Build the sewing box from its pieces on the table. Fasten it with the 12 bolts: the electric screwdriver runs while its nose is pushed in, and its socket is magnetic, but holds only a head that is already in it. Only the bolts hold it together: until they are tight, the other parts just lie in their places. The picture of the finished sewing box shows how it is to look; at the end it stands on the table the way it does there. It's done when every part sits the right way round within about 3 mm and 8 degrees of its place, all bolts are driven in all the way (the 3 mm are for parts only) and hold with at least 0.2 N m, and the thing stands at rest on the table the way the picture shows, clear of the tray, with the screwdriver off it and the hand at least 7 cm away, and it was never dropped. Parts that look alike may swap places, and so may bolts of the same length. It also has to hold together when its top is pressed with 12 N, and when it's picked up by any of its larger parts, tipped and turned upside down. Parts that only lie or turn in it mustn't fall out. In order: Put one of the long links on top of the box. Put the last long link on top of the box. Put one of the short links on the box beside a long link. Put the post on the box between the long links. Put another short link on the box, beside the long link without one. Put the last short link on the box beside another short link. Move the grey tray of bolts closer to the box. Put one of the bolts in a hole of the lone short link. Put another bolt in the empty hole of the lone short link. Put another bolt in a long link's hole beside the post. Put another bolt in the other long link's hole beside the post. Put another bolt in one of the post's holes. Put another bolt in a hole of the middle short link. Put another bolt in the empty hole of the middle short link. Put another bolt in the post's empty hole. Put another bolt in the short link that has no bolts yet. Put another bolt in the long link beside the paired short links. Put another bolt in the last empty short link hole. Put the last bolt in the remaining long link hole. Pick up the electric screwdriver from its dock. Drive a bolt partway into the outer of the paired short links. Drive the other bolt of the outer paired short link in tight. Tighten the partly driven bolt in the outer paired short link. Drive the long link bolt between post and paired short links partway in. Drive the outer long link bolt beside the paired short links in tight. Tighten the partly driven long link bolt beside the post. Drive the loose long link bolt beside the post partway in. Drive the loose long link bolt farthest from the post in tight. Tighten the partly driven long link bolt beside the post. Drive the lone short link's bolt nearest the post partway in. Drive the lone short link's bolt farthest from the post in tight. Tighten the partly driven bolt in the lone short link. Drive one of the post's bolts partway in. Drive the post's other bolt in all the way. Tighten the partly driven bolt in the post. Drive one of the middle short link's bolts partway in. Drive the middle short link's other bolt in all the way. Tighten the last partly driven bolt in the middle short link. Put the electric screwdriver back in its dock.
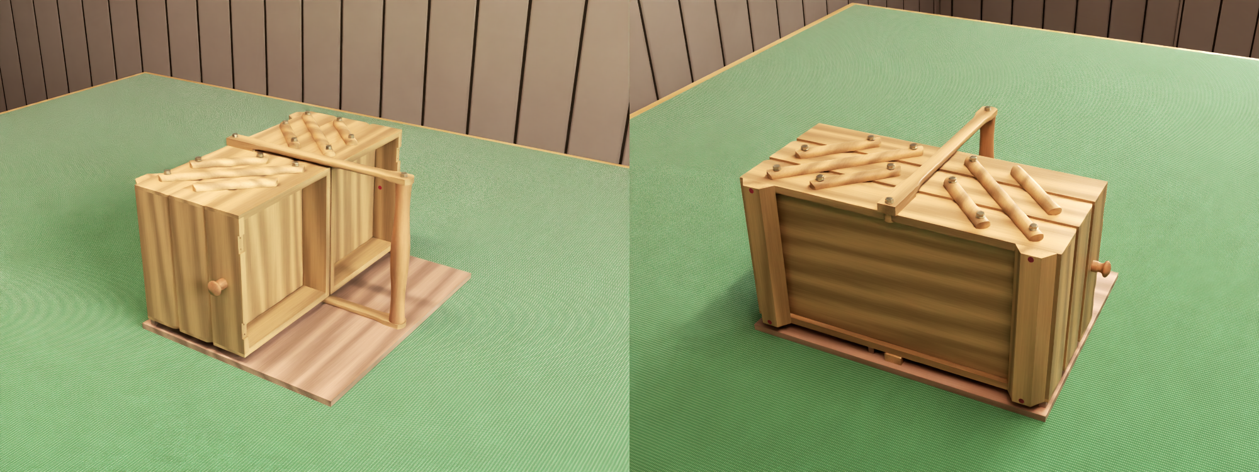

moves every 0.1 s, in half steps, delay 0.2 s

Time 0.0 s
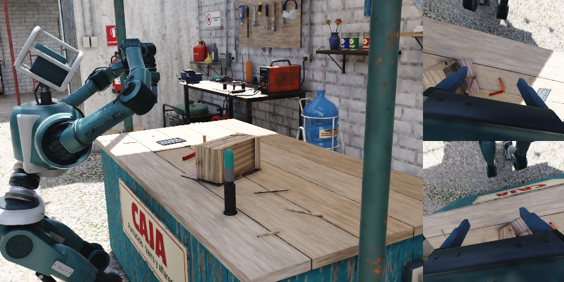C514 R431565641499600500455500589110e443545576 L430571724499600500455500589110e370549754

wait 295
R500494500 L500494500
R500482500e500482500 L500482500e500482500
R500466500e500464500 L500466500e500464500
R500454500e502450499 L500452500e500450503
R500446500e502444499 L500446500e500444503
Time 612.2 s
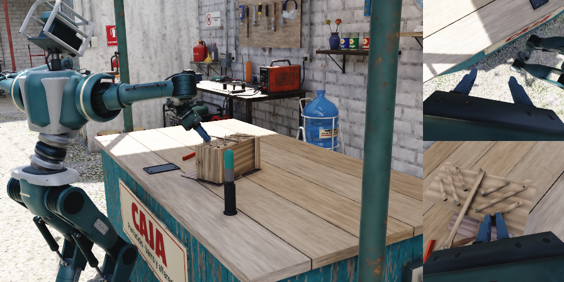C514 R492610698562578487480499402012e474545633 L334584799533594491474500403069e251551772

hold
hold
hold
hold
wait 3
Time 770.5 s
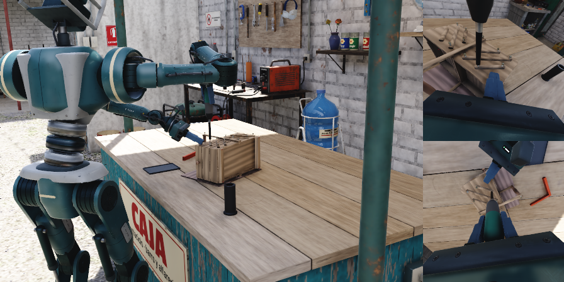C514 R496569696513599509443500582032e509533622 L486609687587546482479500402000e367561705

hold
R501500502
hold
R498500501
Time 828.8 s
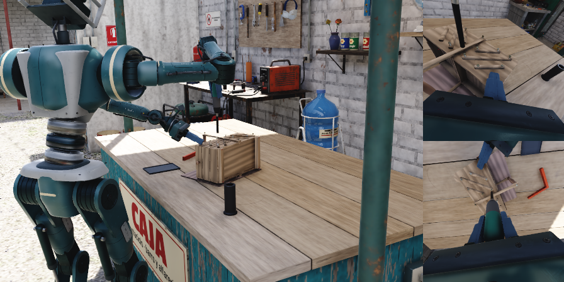C514 R504565704513599510443500582032e507532628 L486609687587546482479500402000e367561704

hold
hold
hold
hold
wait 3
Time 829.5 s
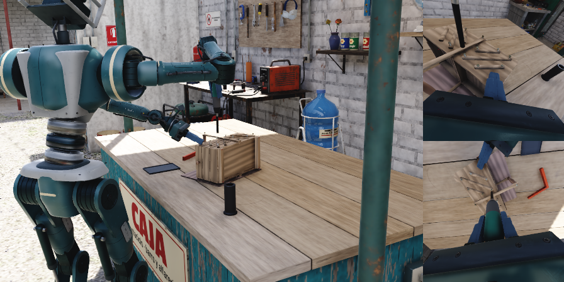C514 R504565704513599510443500582032e507532628 L486609687587546482479500402000e367561704

hold
hold
hold
hold
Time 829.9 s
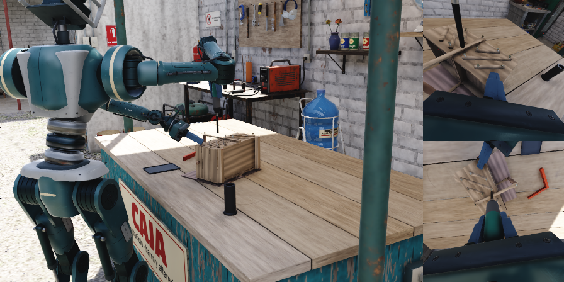C514 R504565704513599510443500582032e507532628 L486609687587546482479500402000e367561704

hold
hold
hold
hold
hold
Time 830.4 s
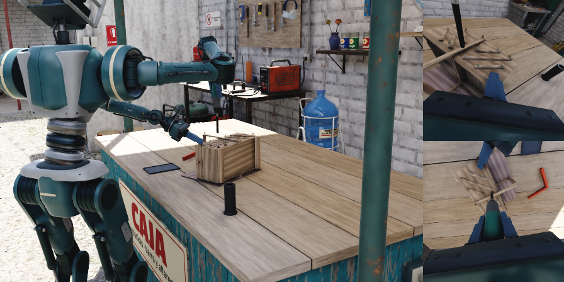C514 R504565704513599510443500582032e507532628 L486609687587546482479500402000e367561704

hold
hold
hold
hold
hold
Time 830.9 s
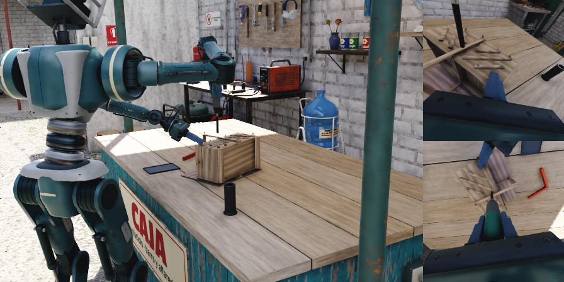C514 R504565704513599510443500582032e507532628 L486609687587546482479500402000e367561704

hold
hold
hold
hold
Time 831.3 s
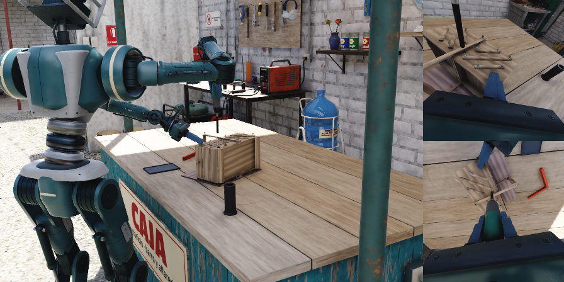C514 R504565704513599510443500582032e507532628 L486609687587546482479500402000e367561704

hold
hold
R498500504496500501500
R496508517487500501500
R493516525480500499500
